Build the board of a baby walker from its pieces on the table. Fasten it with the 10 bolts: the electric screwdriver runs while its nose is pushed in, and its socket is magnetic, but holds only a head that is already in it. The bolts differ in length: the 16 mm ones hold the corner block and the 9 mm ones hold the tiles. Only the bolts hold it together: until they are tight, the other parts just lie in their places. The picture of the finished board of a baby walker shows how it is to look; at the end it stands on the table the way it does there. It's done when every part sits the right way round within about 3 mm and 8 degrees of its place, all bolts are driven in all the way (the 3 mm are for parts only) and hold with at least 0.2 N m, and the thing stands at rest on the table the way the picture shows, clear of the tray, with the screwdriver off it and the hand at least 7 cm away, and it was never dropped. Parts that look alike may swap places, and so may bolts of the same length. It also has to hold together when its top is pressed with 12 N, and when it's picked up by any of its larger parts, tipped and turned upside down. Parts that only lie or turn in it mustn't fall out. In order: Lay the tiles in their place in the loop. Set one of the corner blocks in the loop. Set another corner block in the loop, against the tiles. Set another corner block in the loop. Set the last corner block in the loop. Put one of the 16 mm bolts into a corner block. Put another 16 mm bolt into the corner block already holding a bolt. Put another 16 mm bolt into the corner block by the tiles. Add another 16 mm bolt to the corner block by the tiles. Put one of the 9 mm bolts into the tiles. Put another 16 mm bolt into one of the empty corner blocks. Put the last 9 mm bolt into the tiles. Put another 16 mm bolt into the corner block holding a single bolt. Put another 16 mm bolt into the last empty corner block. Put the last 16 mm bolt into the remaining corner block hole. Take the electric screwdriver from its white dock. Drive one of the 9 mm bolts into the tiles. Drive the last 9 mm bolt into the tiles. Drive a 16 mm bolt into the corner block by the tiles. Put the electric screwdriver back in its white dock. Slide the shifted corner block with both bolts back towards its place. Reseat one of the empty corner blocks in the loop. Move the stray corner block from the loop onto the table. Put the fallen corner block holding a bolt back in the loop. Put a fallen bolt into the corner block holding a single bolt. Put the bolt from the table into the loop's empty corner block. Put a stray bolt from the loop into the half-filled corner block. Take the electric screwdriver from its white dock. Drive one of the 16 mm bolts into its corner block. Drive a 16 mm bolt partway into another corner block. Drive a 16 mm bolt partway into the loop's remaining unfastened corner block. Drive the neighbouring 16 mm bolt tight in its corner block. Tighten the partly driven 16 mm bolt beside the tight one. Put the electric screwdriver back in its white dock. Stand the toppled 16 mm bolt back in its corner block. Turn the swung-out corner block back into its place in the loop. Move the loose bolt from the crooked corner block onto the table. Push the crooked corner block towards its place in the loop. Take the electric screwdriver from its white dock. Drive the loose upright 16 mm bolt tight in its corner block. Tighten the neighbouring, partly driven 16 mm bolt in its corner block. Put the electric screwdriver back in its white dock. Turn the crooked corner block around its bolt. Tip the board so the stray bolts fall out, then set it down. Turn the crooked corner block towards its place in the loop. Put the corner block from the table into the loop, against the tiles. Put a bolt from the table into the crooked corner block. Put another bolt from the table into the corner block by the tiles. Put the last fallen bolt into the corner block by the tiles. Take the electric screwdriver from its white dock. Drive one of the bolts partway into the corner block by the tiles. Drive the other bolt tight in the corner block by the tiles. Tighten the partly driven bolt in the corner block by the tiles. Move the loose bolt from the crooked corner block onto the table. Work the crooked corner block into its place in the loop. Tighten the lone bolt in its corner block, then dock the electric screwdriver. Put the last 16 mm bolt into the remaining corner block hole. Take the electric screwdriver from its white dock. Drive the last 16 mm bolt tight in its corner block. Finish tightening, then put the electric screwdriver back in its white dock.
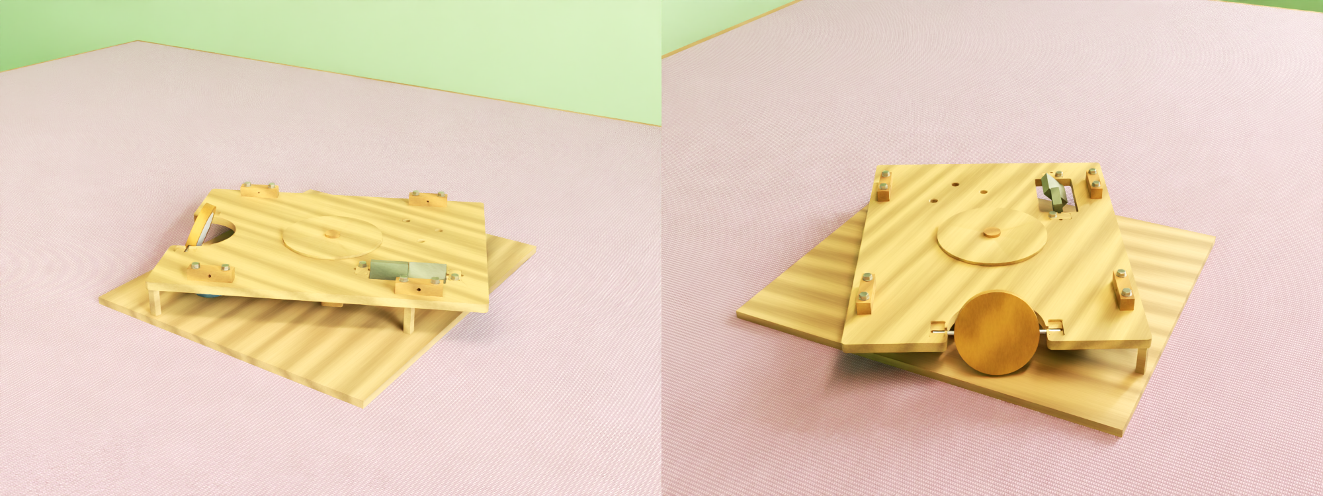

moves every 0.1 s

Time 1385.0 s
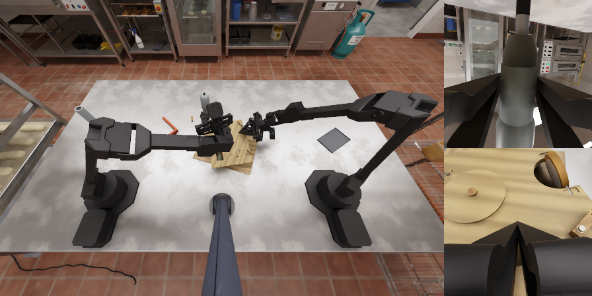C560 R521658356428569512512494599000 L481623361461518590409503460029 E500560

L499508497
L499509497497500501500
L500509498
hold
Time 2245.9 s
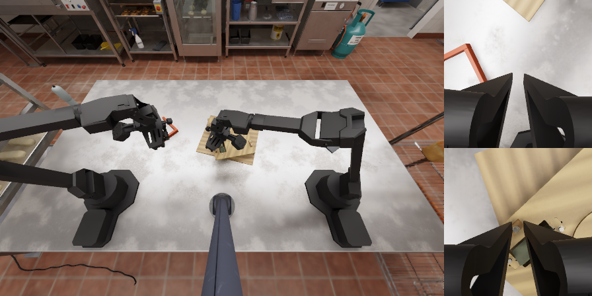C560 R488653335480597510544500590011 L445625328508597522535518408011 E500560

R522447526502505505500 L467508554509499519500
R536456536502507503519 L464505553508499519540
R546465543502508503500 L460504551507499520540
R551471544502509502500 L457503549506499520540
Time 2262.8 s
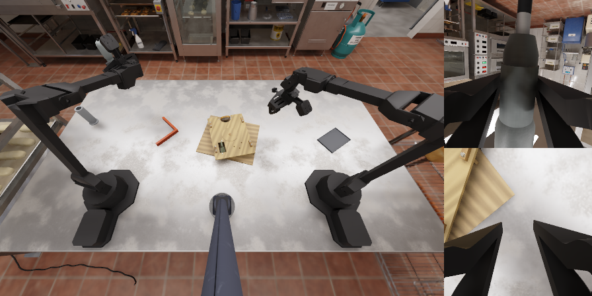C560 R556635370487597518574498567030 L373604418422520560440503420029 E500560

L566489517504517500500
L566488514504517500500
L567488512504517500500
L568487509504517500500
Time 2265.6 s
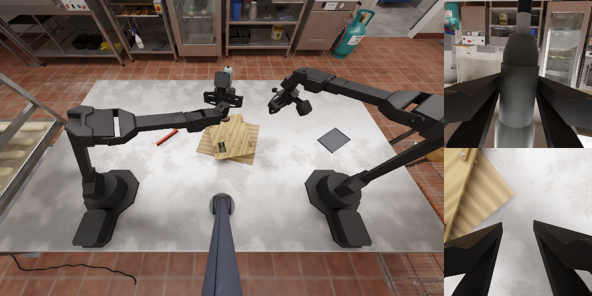C560 R556635370487597518574498567030 L508610380526520594403505526029 E500560

L548483451503515497500
R496491503502499502500 L546483449503515497500
R490494505502497502500 L544483448503515497500
R482496507502493502500 L542483447503515497500
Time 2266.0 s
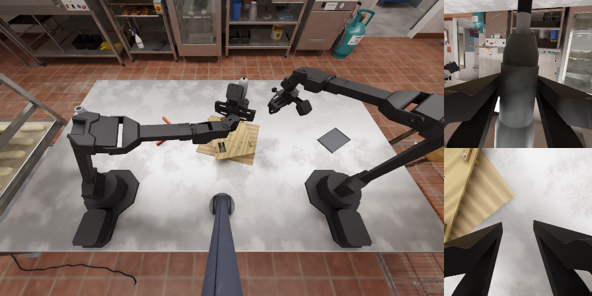C560 R556635371486597518573498568030 L522610364541520589409505540029 E500560

R472499509503489503500 L540483446503515497500
R463500510504485504470 L537484446503515497500
R455501511504481506500 L533484449503513497500
R450502511504479506500 L527487456502511497500
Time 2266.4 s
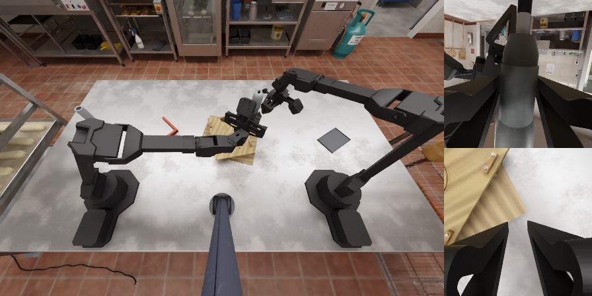C560 R545637373481597516560498580014 L533611347554519582416505554029 E500560

R447504511505478507500 L519492466502508498500
R446505509505479507500 L512496479502506498500
R445505508506478507500 L506499490
R445506506506479507500 L502499497
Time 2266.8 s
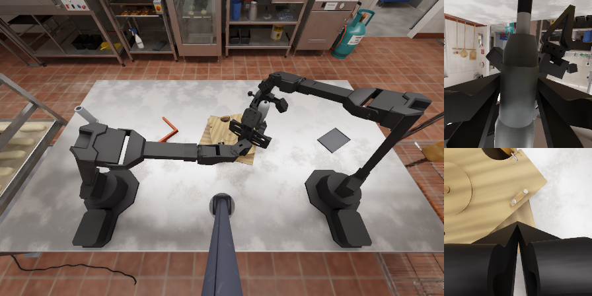C560 R530642375472595514538498592000 L537614340558519579419505559029 E500560

R447508505506479507500 L501497499
R455515503505482506500
R468525502504487505500
R481528501502493503500
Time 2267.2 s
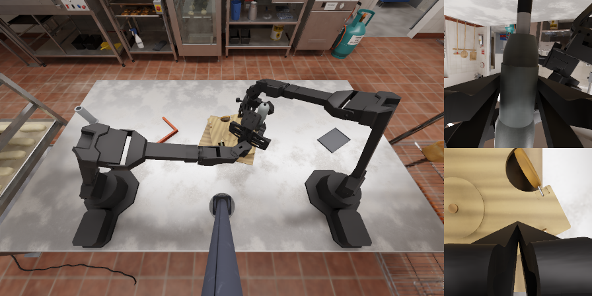C560 R517650375465593511519495598000 L537616340559519579419505559029 E500560

R489523502
R495518500
R496513500
R497508499
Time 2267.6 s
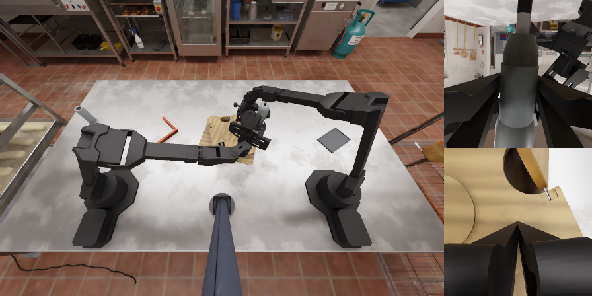C560 R516657375465593511518495598000 L537616340559519579419504559029 E500560

R498505499
R499503499500499500500
R500504498
R501506497
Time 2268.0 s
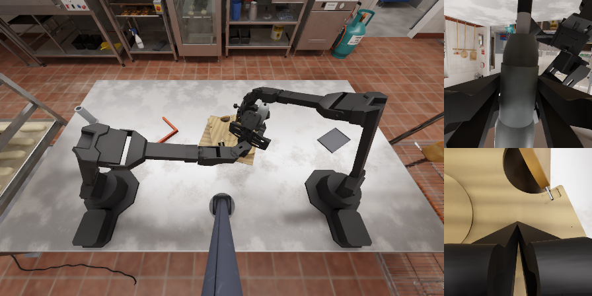C560 R516658375465593511518495598000 L537616340559519579419504559029 E500560

R502508497499500499500
R502509496
hold
hold
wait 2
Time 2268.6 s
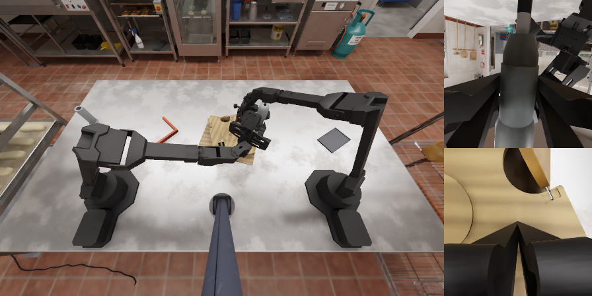C560 R516658375464593511518495598000 L537616340559519579419504559029 E500560

hold
hold
hold
hold
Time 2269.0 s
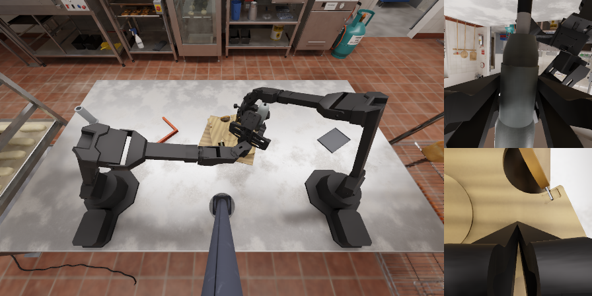C560 R516658375464593511518495598000 L537616340559519579419504559029 E500560

hold
hold
hold
hold
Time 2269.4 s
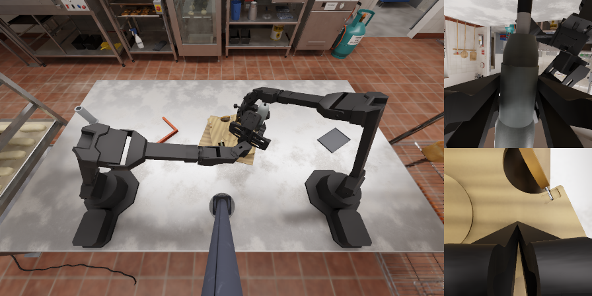C560 R516658375464593511518495598000 L537616340559519579419504559029 E500560

hold
hold
hold
hold
hold
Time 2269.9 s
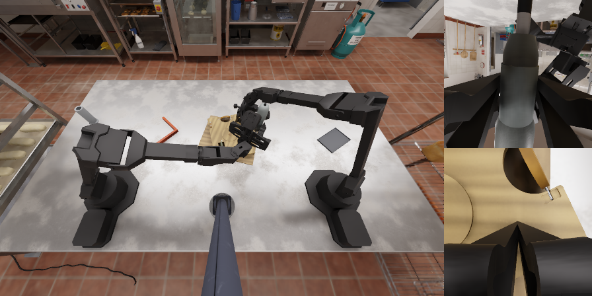C560 R516658375464593511518495598000 L537616340559519579419504559029 E500560

hold
hold
hold
hold
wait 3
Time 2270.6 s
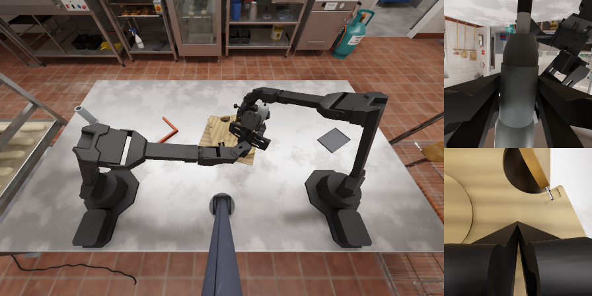C560 R516658375464593511518495598000 L537616340559519579419504559029 E500560

hold
hold
hold
hold
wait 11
